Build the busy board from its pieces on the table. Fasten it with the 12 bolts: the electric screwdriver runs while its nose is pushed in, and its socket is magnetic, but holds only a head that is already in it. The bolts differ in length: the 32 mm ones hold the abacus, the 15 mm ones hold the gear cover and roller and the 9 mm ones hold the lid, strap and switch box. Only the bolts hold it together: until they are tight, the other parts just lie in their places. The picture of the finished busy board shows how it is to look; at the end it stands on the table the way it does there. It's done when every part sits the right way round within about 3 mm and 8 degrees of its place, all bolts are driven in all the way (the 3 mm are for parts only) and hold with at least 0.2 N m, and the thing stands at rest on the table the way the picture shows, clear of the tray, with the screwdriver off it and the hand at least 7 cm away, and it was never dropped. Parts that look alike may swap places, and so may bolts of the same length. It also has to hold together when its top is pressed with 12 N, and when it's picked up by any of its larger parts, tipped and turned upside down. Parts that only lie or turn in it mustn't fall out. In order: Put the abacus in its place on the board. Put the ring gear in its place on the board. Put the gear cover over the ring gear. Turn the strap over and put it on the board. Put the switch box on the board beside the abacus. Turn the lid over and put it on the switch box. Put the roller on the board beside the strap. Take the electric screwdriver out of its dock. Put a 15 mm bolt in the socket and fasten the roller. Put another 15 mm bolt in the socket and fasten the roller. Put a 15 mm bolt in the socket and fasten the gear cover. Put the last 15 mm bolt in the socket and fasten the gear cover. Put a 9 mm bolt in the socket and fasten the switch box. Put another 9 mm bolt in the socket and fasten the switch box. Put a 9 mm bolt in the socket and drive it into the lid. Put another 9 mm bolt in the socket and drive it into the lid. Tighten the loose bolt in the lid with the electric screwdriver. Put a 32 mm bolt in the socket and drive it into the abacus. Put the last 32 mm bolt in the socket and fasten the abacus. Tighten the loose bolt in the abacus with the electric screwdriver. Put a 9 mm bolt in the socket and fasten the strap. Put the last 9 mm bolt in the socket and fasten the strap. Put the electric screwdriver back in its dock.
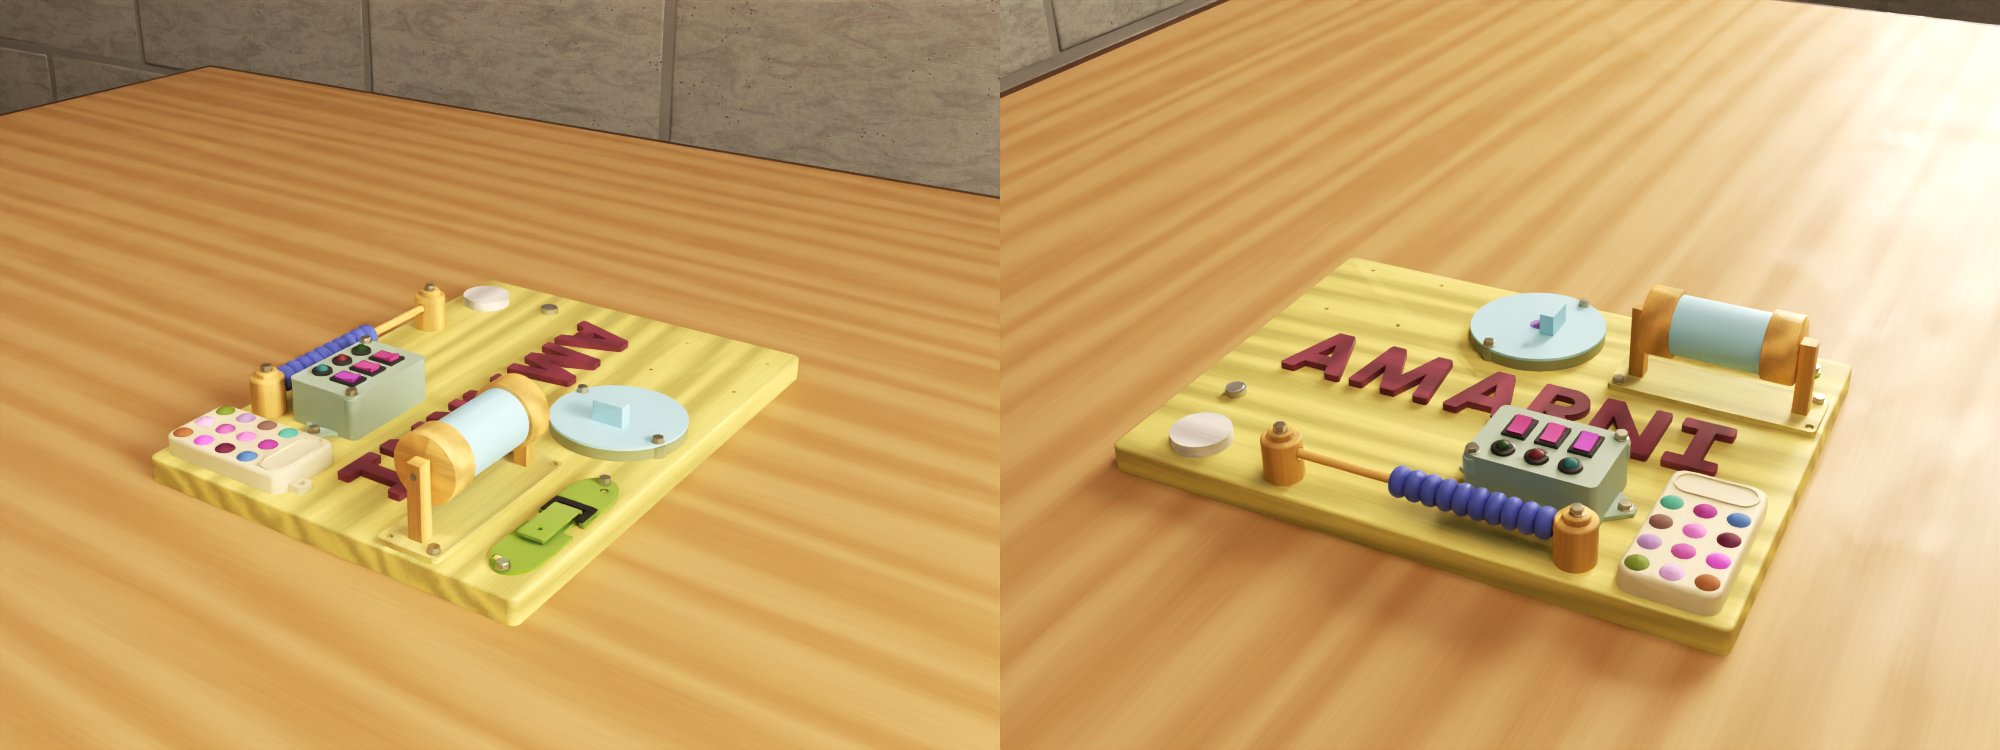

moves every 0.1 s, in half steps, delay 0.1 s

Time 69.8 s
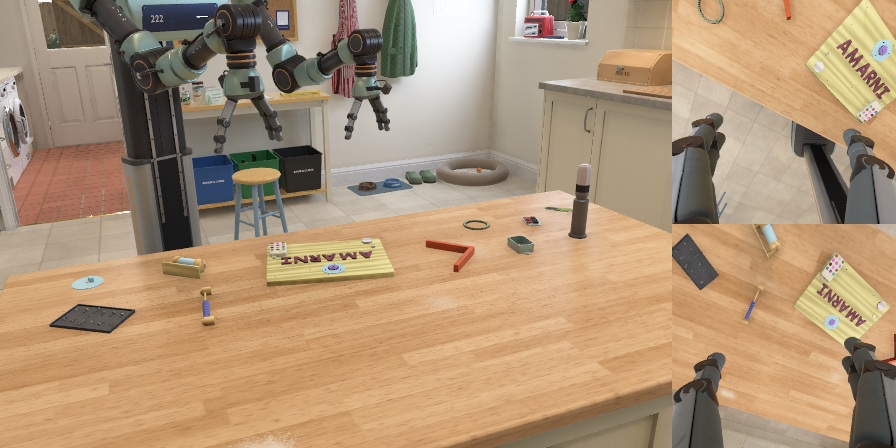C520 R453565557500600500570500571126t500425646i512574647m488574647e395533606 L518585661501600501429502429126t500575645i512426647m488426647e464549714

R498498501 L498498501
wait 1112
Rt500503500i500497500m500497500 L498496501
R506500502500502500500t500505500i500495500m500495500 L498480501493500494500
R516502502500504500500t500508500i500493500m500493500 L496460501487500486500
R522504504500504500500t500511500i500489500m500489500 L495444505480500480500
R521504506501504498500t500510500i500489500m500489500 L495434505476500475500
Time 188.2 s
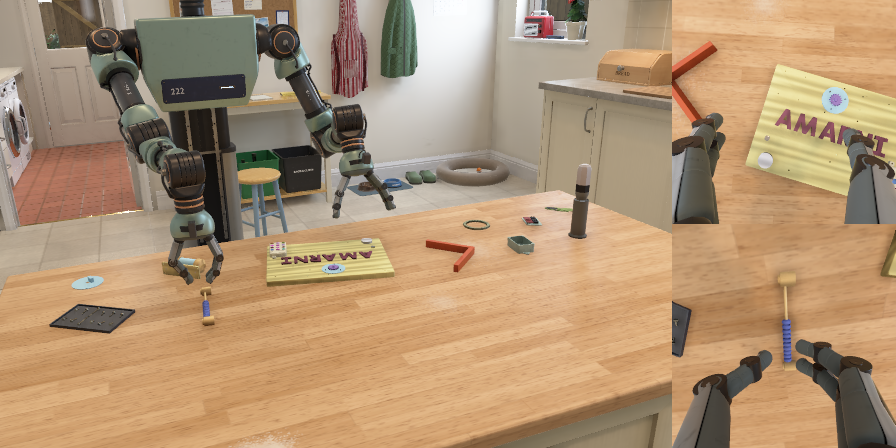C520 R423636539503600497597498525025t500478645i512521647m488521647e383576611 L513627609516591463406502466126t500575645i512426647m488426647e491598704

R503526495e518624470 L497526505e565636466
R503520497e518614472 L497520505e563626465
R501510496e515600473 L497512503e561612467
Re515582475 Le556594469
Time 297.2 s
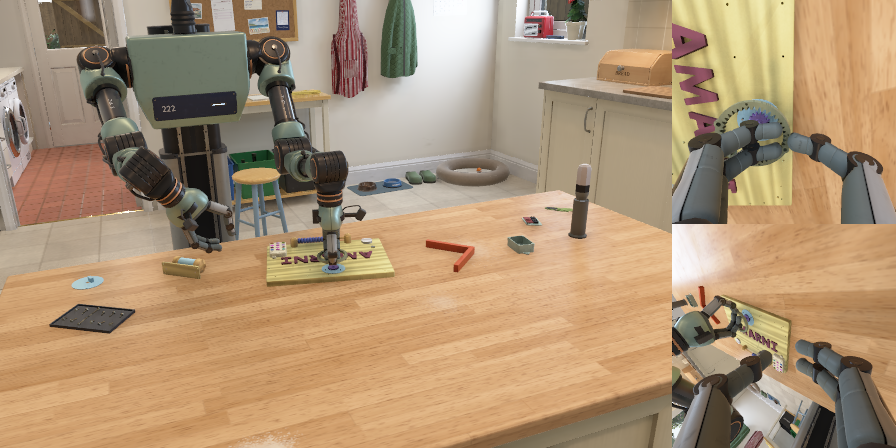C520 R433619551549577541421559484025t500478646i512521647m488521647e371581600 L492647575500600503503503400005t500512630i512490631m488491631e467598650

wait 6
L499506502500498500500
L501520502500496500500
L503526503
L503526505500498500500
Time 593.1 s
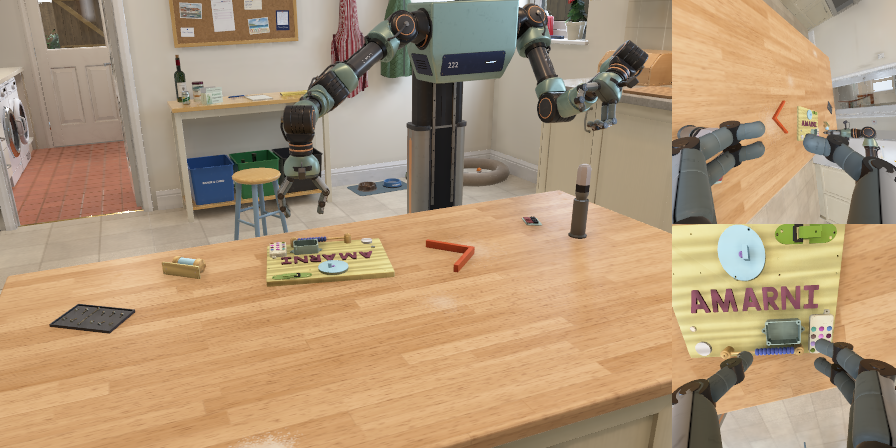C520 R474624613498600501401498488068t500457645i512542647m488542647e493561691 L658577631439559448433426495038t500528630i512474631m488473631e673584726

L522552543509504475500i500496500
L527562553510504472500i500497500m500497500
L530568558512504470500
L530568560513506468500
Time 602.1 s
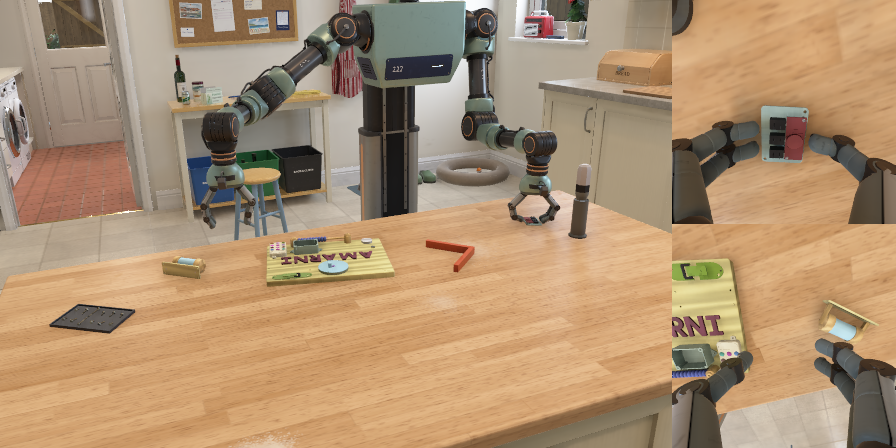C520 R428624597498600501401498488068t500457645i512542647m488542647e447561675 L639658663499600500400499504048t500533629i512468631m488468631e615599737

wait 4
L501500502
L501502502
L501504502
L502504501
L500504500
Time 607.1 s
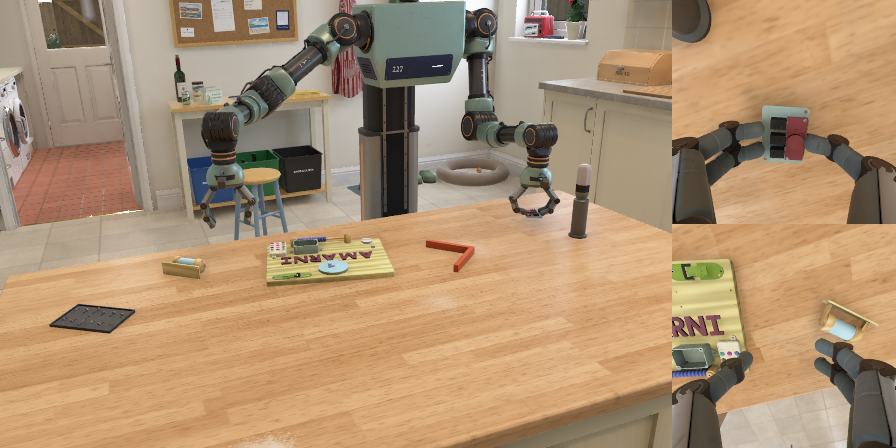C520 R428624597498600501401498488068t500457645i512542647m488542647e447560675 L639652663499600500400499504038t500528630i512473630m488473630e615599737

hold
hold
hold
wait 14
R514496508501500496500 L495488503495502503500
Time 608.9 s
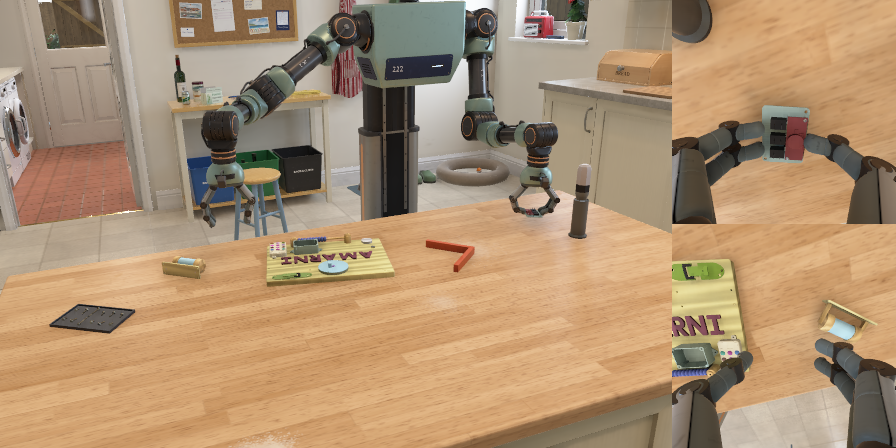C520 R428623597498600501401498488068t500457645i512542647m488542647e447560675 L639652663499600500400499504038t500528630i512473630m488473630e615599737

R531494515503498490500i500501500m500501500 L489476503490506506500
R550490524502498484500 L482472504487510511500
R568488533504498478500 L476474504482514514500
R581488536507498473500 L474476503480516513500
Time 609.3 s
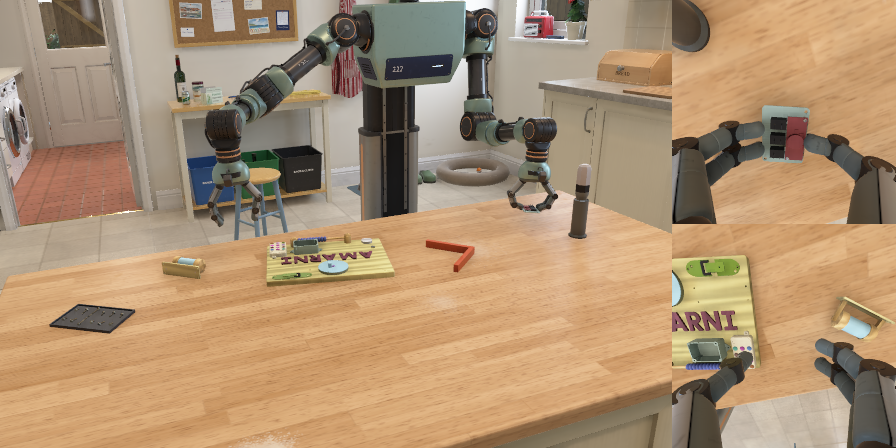C520 R435623600505600502401505488069t500457645i512542647m488542647e445560678 L636648663494600494401495509037t500528630i512473630m488473630e614600740

R590488536508498469500t500499500 L474476503479516515500
R592488535506498469500 L475478502479514515500
R590490534506496470500 L475478502479514515500
R588490536506496470500 L475478502479514515500
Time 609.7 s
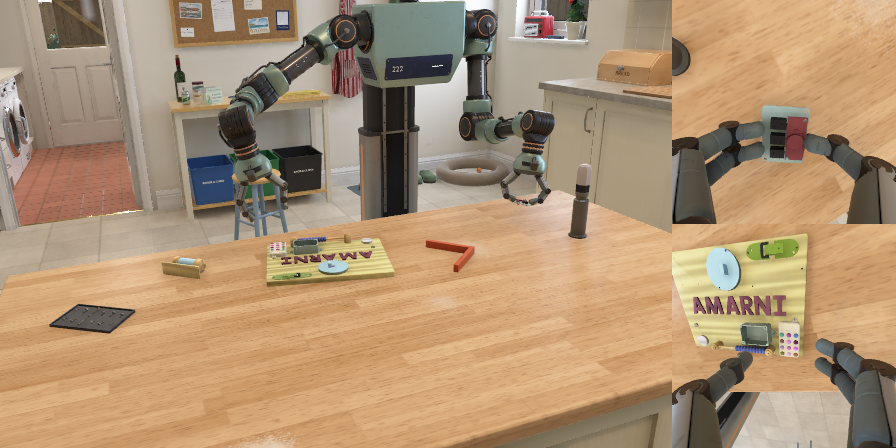C520 R454621607525597508404526487069t500456645i512542647m488542647e441559683 L630643662483596480403487522037t500528630i512473630m488473630e615601747

R589490540506498469500i500501500m500501500 L473476501479514515500
R589488540508498469500 L472476503479516515500
R590488536508498469500 L474476503479516515500
R592490535506496469500 L474478503479516515500
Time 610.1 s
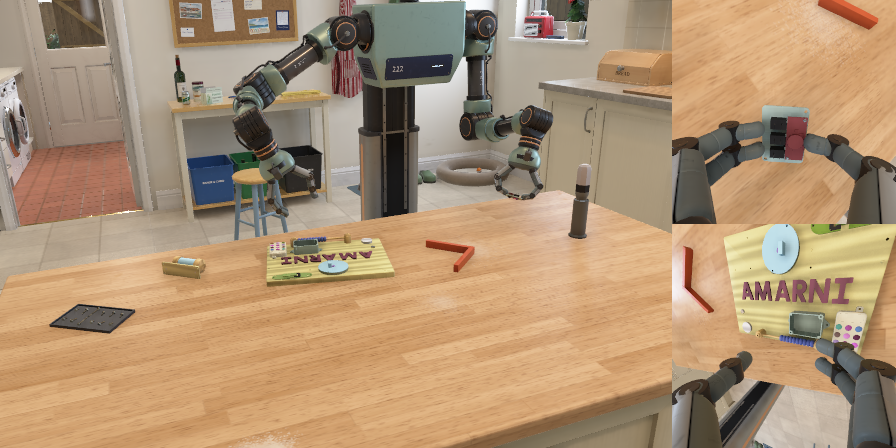C520 R473619615545588513413546486070t500456645i512543647m488543647e439559687 L623638662470590469408481535037t500528630i512473630m488473630e617601753

R592492537506496469500t500499500i500501500m500501500 L475480502479514515500
R591492539506498470500 L475480502479514515500
R589492540506498470500 L475476502479514515500
R592490543506498469500 L475476502479516515500
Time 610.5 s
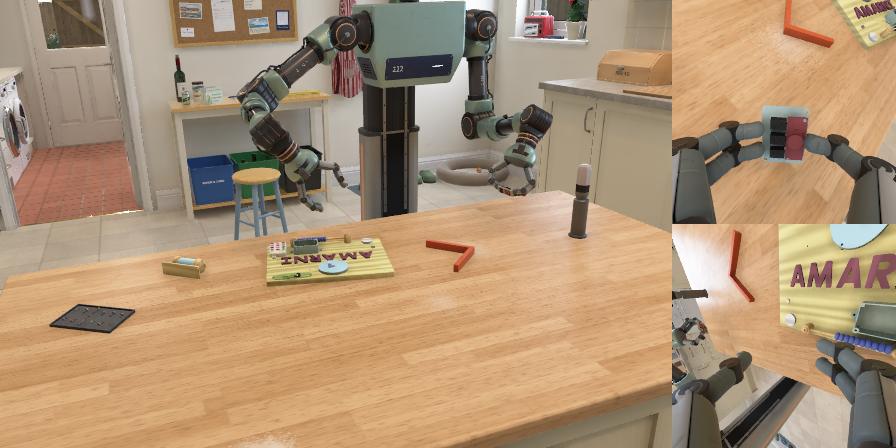C520 R493618623563575518425565487071t500455645i512543647m488543647e441564690 L617633662456580460415478548037t500528630i512473630m488473630e619602758

R591488541508496471500t500499500m500501500 L475478502479516515500
R589488538508496471500 L475478500479514515500
R594488537506498470500 L475478500479514515500
R592488537506498470500 L475478500479516515500
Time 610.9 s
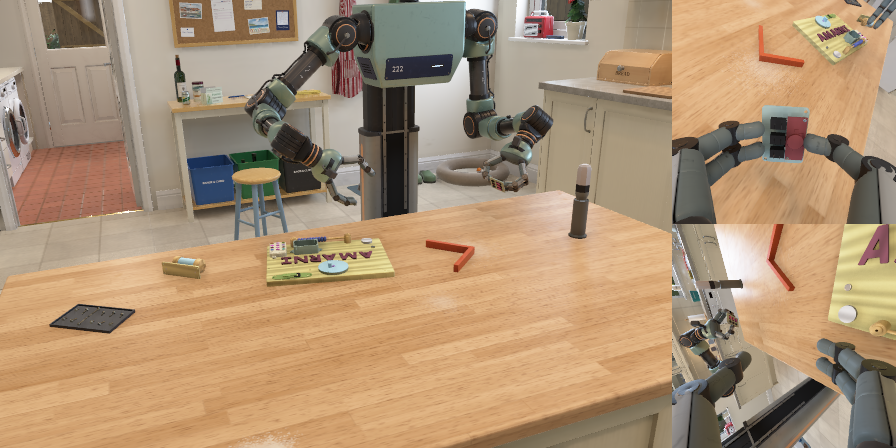C520 R513616631578558524443581490072t500455645i512544646m488544647e446573694 L611628661443568454424477561037t500528630i512473630m488473630e622601762

R589488538506498470500i500501500 L475478502479516515500
R590488536506496470500 L475478502479514515500
R590490536505496472500 L475478502479514515500
R590490534507498473500 L475476502479516515500i500504499
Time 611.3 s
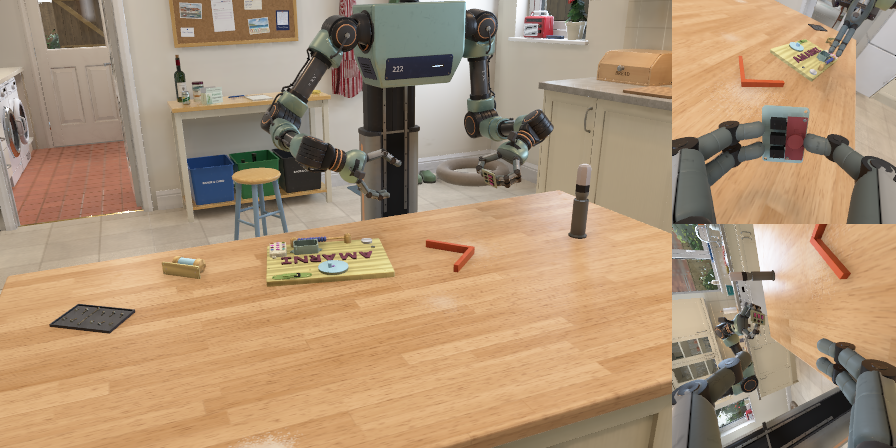C520 R534614639588538528462592493073t500455645i512544646m488544647e457585699 L605623661431554452434480572037t500528630i512473630m488473630e622601763

R590490536508498471500t500499500i500501500m500501500 L473476501479516515500t500495498m500504499
R590490536506496470500 L473478501479514515500
R590492536506496470500 L473478501479514515500t500494498i500505499m500505499
R588494536505498472500 L473478501479516515500t500496499i500504499m500503499
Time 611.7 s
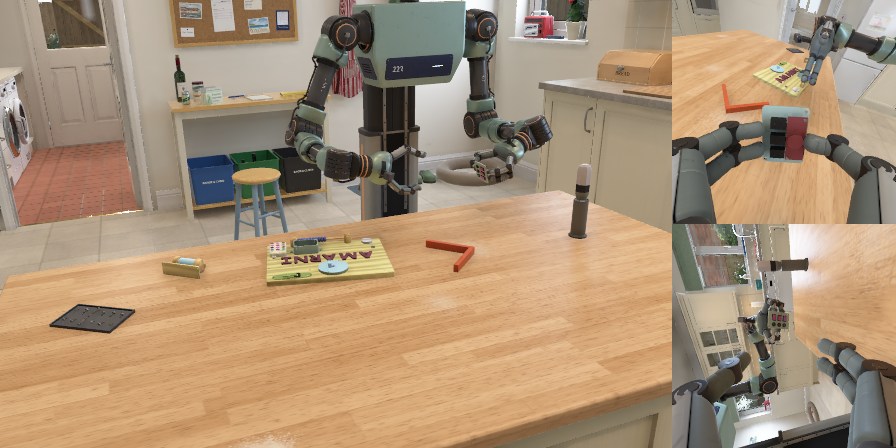C520 R554611647593517531483599497074t500454645i512545646m488545647e474595704 L599618660420538453445485582037t500528629i512474630m488473631e621601762

R582494532505498474500i500501500m500501500 L473478501479516515500i500503499
R566496526506498479500 L473478499479514515500
R546496521504498485500 L472478497480514513500
R526496513 L472478497480514513500
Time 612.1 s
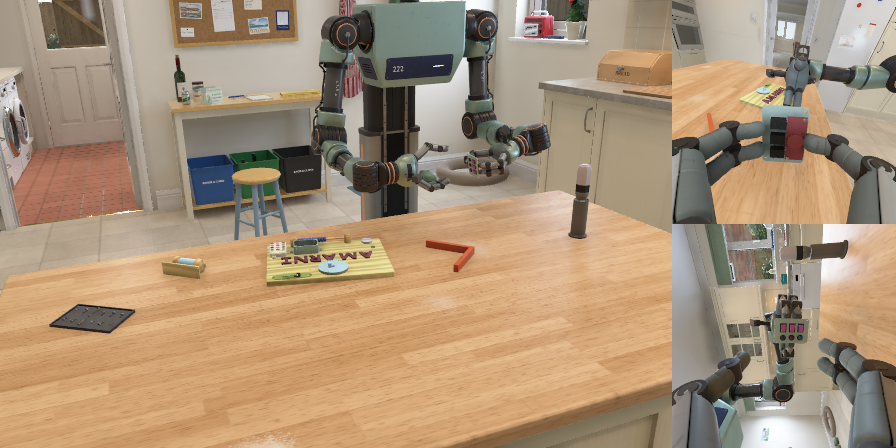C520 R572610653594497533503600501075t500454645i512545646m488545647e492601709 L592613660412521458456493589037t500528630i512474631m488473631e619602759

R509496505501500498500 L473478499482514514500
R499498502 L483486502489510510500
L493494502495504503500
hold
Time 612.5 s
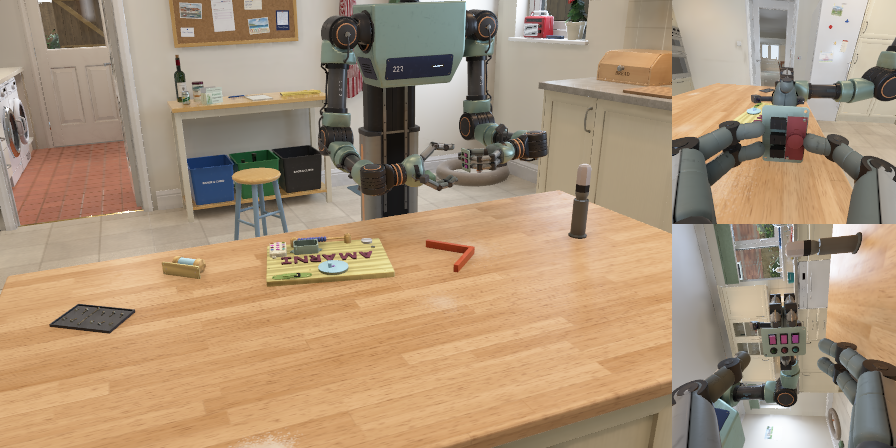C520 R575610655594493533506600502075t500454645i512545646m488545647e496601710 L587609659407509465465500593037t500528630i512474631m488473631e616602754

hold
hold
hold
hold
hold
hold
hold
hold
hold
hold
hold
hold
hold
hold
hold
hold
hold
hold
hold
hold
hold
hold
hold
hold
hold
hold
hold
hold
hold
hold
hold
hold
Lt500497499
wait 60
R501498502
R512496507498500499500
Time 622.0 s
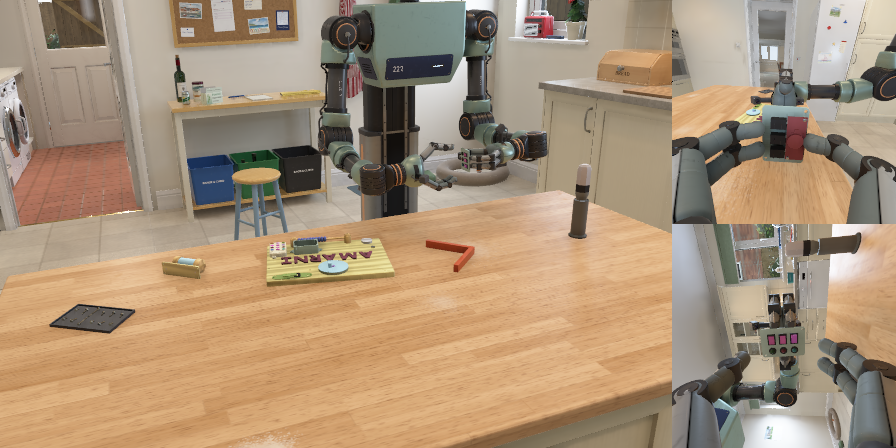C520 R575610655594494533506600502075t500454645i512545646m488545647e496601710 L587609659407508465465501594037t500528630i512474631m488474631e616602754

R528494512498502499500
R537494516498502499500
R537494516498502499500
R530494512
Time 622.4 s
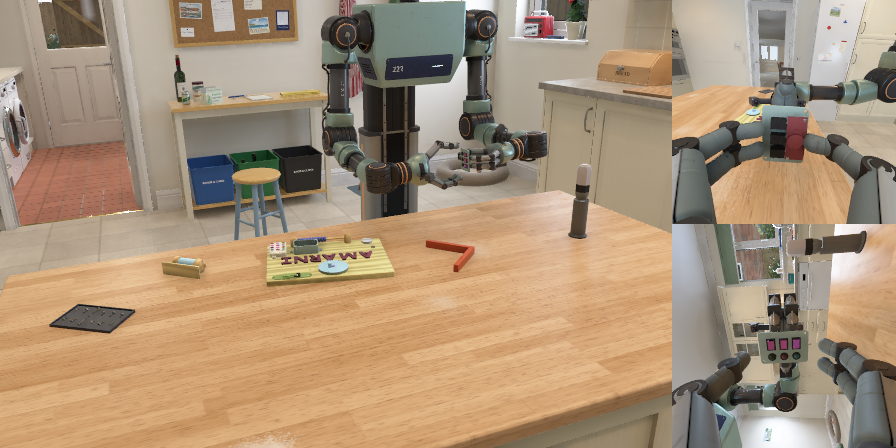C520 R580609657594494533506600501075t500454645i512545646m488545647e500601713 L587609659407508465465501594037t500528630i512474631m488474631e616602754

R522496510
R513498506
hold
hold
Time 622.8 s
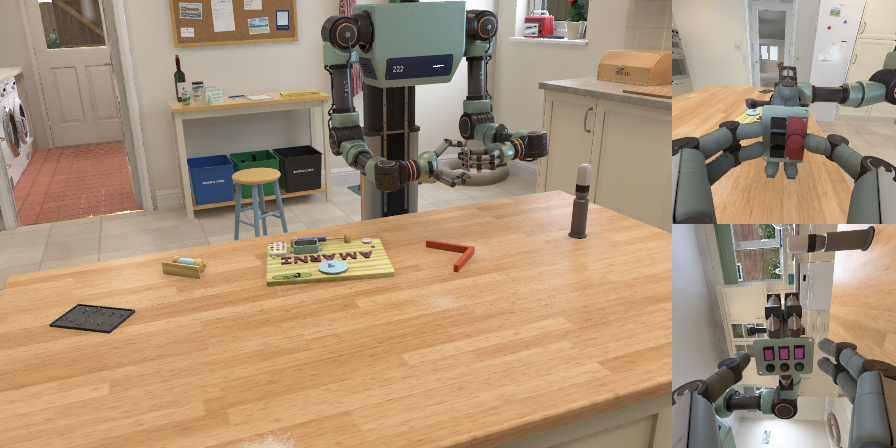C520 R585609658594494532507600501075t500454645i512545646m488545647e505602715 L587609659407508465465501594037t500528630i512474631m488474631e616602754

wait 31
Li500504498
hold
hold
Li500503499
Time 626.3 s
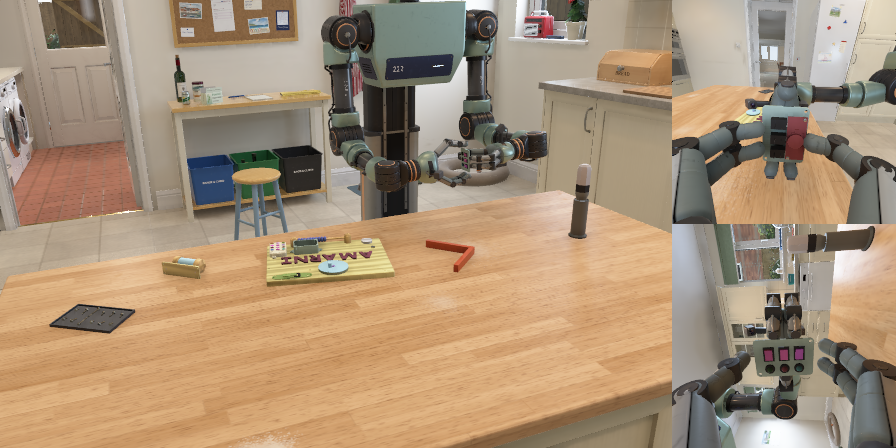C520 R585609658594494532506600501075t500454645i512545646m488545647e505602715 L587609659407508465465501594037t500528630i512474630m488474631e616602754

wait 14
Lm500502500
hold
R501498504
Lt500496498
R499498502 Lm500502499
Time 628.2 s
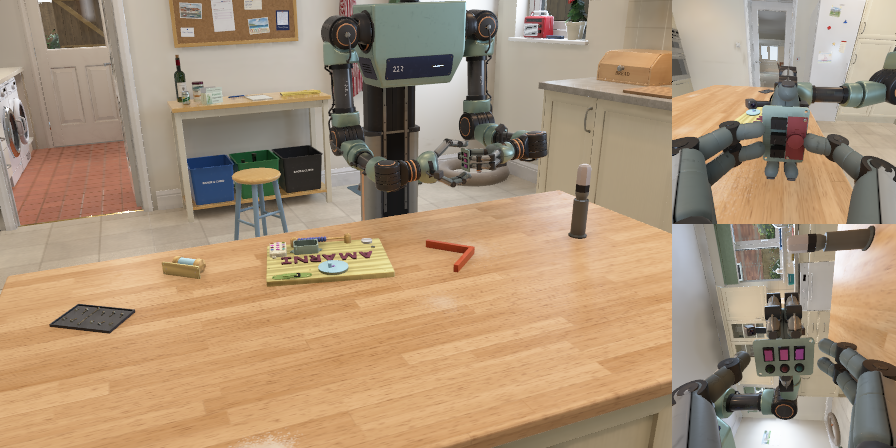C520 R586609659594494532507600501075t500454645i512545646m488545647e505602715 L587609659407508465465501594037t500528630i512474630m488474631e616602754

hold
hold
hold
R499498502
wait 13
Lm500503499
hold
hold
hold
Rt500505500i500495500m500495500
hold
Rt500505500i500495500m500495500
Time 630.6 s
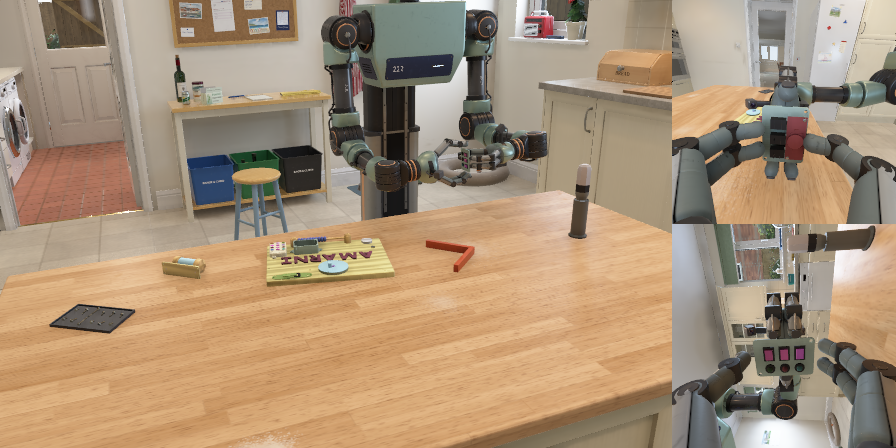C520 R586609659594494532506600501071t500456645i512544646m488544647e505602715 L587609659407508465465501594037t500528630i512473631m488473631e616602754

Rt500505500i500495500m500495500
Rt500501500i500499500m500499500
Rt500503500i500497500m500497500 Lt500497499
hold
Rt500503500i500497500
Rt500503500i500497500m500497500
hold
Ri500497500
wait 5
Lt500498499i500502499m500501499
Lt500501500i500501500m500501500
Lt500502500i500498500m500498500
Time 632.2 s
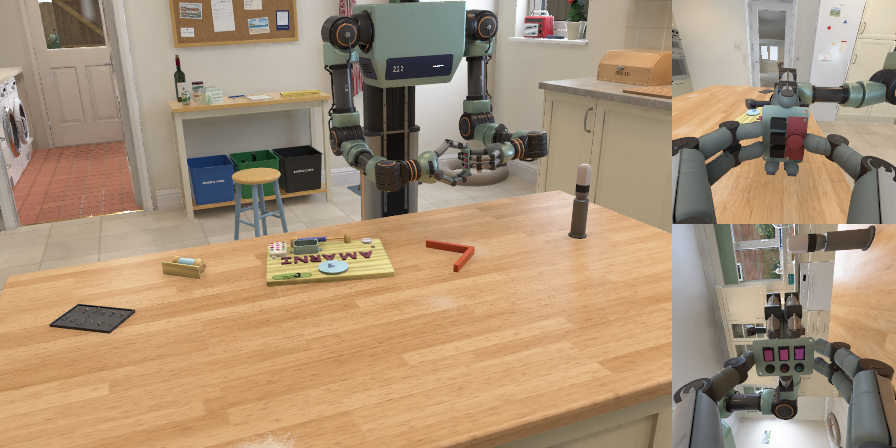C520 R586609659594494532506600501062t500461646i512539647m488539647e505602715 L587609659407508465465501594037t500528630i512474631m488473631e616602754

Lt500503500i500497500m500497500
Lt500503500i500496500m500496500
hold
hold
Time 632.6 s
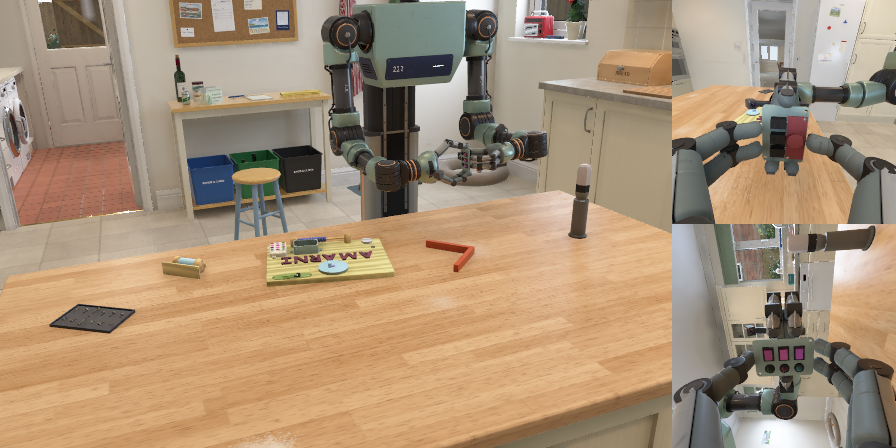C520 R586609658594494532507600501062t500460646i512539647m488539647e505602715 L587609659407508465465501594043t500531630i512471631m488471631e616602754

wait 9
L505498503
L517496507
L530496512
L539494517
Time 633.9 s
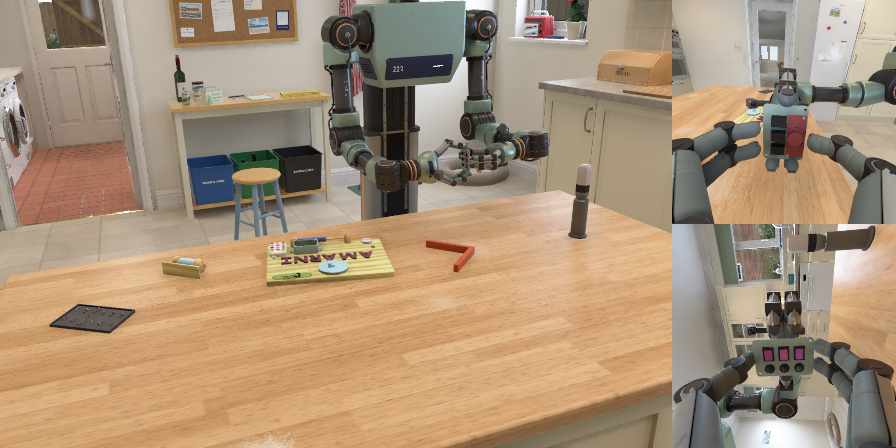C520 R586609658594494532507600501062t500460646i512539647m488539647e505602715 L589609660407508465465501594044t500531630i512470631m488470631e618602755

L539494517
L531496515
L518498509
hold
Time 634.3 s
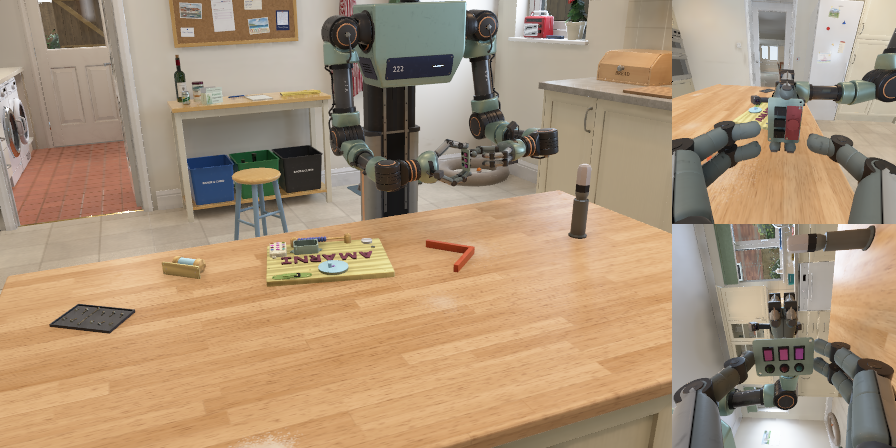C520 R586609659594494532506600501062t500460646i512539647m488539647e505602715 L597608663407509465465501594044t500531630i512470631m488470631e626601758

L499498502
hold
hold
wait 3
Re501492498 L499496502e499492498
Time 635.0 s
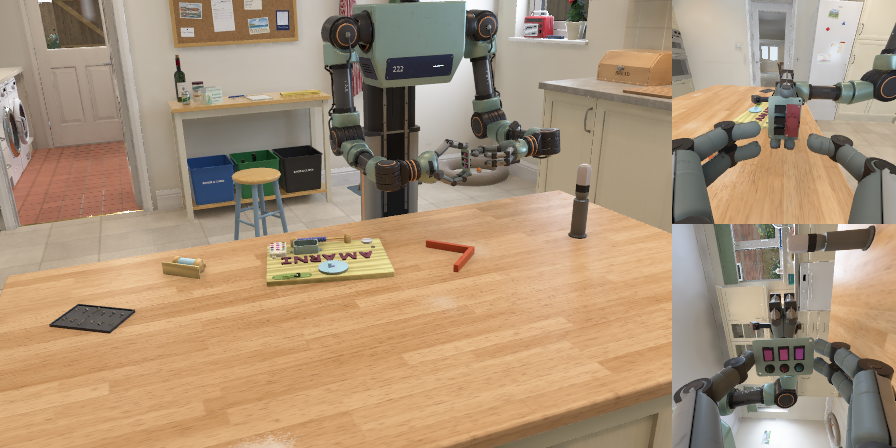C520 R586609659594494532506600501062t500460646i512539647m488539647e505602715 L598608663407508465465501594044t500531630i512470631m488470631e627601758

R499494502 L499494502
R499492502 L498494501
L498496501
hold
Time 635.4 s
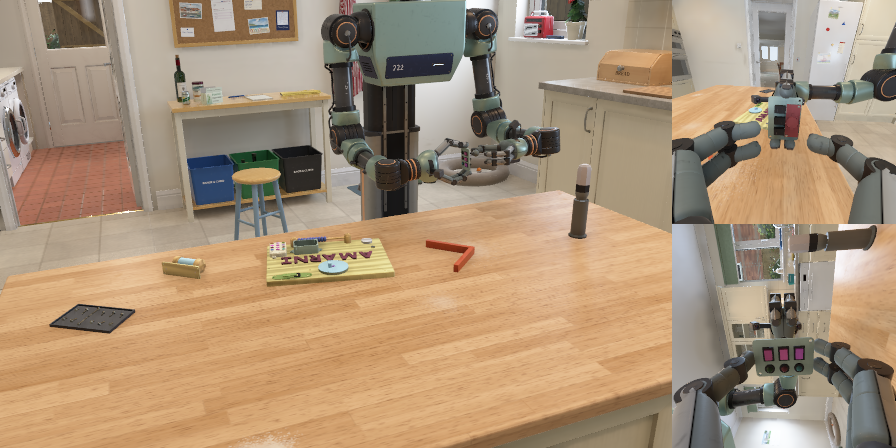C520 R586608659594494532506600501062t500460646i512539647m488539647e505601715 L598607663407508465465501594044t500531630i512470631m488470631e627600758

hold
hold
hold
L499498502
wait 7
R494498500499500502500
R479502494498500508500
R462508488496502515500
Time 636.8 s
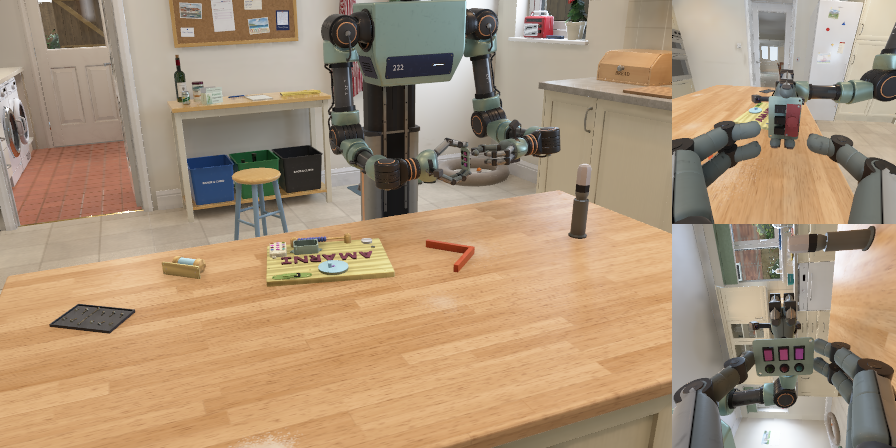C520 R585608658595495532505600500062t500460646i512539647m488539647e505601715 L598607663407508465465501594044t500531630i512470631m488470631e627600758

R447512480494502521500
R438512477496502524500
R436512477495504526500
R440514478493504525500
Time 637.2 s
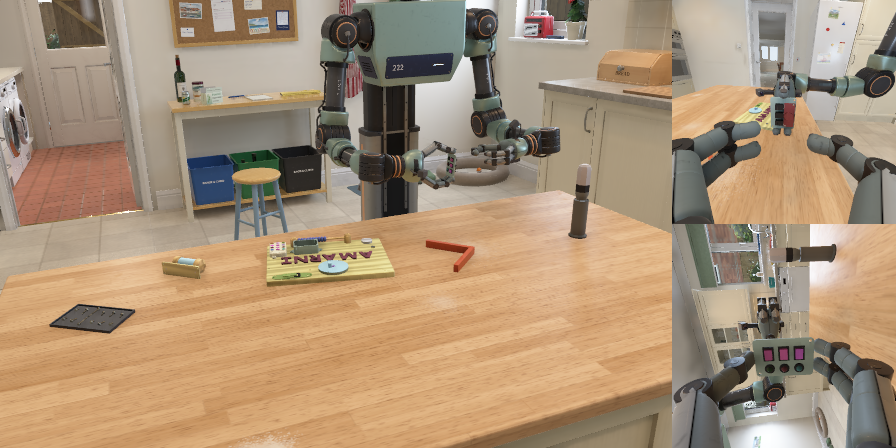C520 R573611653594512531489599497061t500460646i512539647m488539647e494600712 L598607663407508465465501594044t500531630i512470631m488470631e627600758

R438514475493502527500
R436514475495502528500
R434516474495504526500
R436516475493504525500
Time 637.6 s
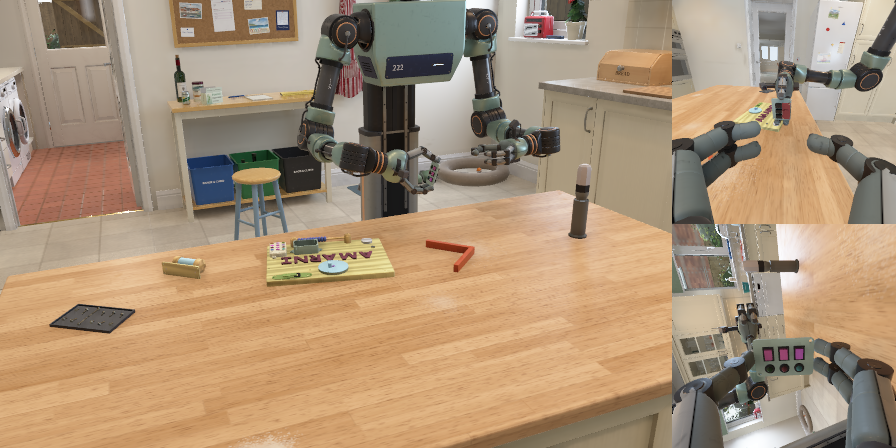C520 R559615648591532528469595493061t500460646i512539647m488539647e481597707 L598607663407508465465501594044t500531630i512470631m488470631e627600758

R436516475493502525500
R438516475495502526500
R439516480495502528500
R441516482493502527500
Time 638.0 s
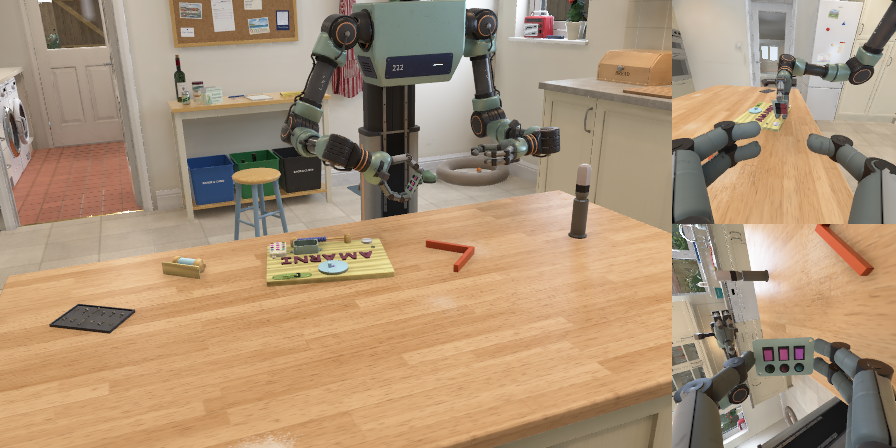C520 R545619642583550524451587490061t500460646i512539647m488539647e469592703 L597607663407508465465501594044t500531630i512470631m488470631e627600758

R439514480493504525500
R438512477495504526500
R438512475495502528500
R441512474493502527500
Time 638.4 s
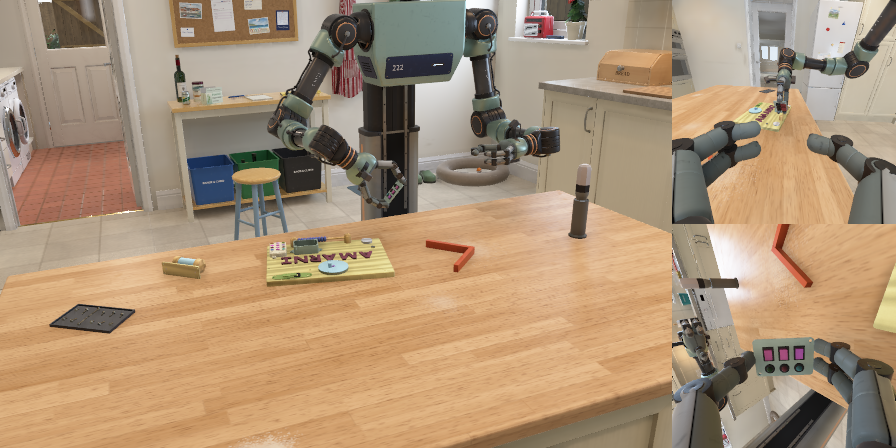C520 R531622637572566520434575488061t500460646i512539647m488539647e460586700 L597607663407508465465501594044t500531630i512470631m488470631e627600758

R440514476493502527500
R442514478495502526500
R442512478495504526500
R440512478493504527500
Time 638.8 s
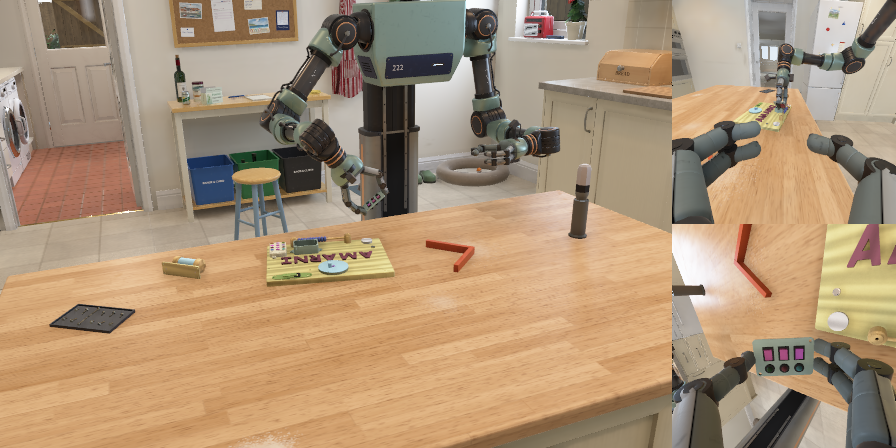C520 R517626631558580516421560486061t500460646i512539647m488539647e455581696 L597607663407508465465501594044t500531630i512470631m488470631e627600758

R440512478493502527500
R440512478493502527500
R440514476495502526500
R440516476495504526500
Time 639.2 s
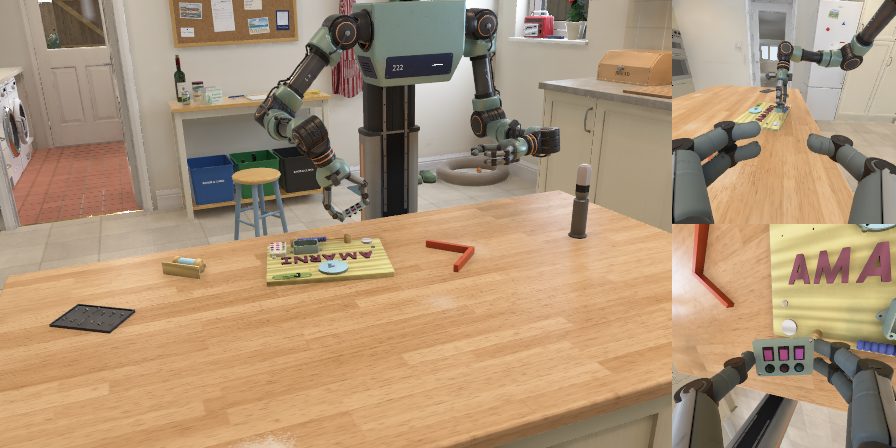C520 R503629625541591510410542486061t500460646i512539647m488539647e452577694 L597607663407508465465501594044t500531630i512470631m488470631e627600758

R442516476493504527500
R442514476493502527500
R444514479495502528500
R444516479495502528500
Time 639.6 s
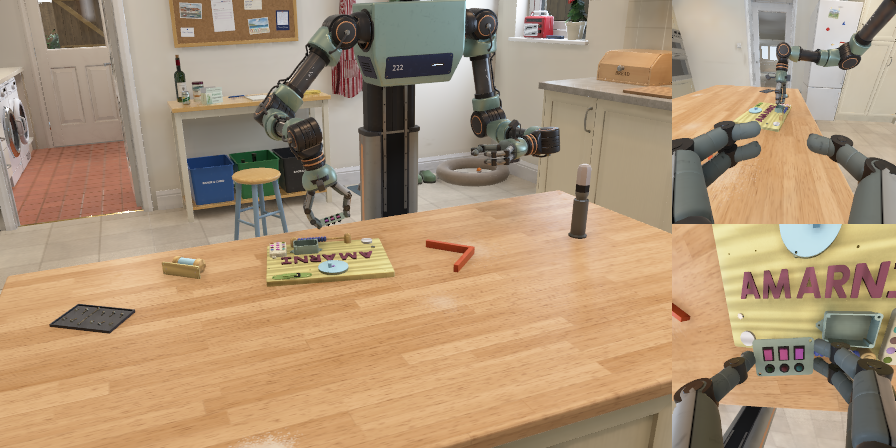C520 R490633619522597506404523486061t500460646i512539647m488539647e452577692 L597607663407508465465501594044t500531630i512470631m488470631e627600758

R444518477493502525500
R446516477493502525500
R455512484494502521500
R468508489496502515500
